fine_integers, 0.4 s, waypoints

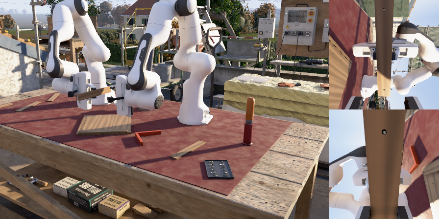R 442 -10 949, -1 100 -3, 0 -3 -100, 33. L 407 91 949, 0 -100 0, 0 0 100, 55. Camera 1625 1196 1341, -80 -52 -28, -55 84 1
44180,-963,94861,-16040,-96,61,3336,40718,9071,94863,15744,7,-6,5535

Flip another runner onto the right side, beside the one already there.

43976,54,95088,-15727,31,-22,2341,40717,9074,94864,15739,9,-7,5535
